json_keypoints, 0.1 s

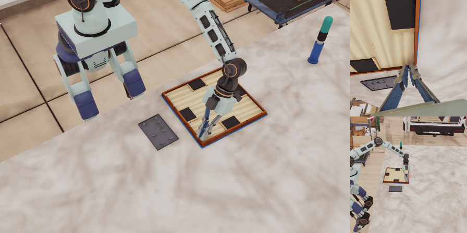R 615 132 38, 6 -46 -89, 99 13 0, 6. Base. Camera 1208 -375 1099, -53 34 -78, 56 83 -1
{"arm": {"points": [607.3, 186.5, 144.7, 601.5, 129.9, 38.2, 627.7, 133.5, 38.2]}, "base": [0.0, 0.0, 0.000]}

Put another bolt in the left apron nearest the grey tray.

{"arm": {"points": [607.3, 186.5, 144.7, 602.0, 130.0, 38.1, 627.2, 133.4, 38.1]}, "base": [0.0, -0.1, 0.000]}
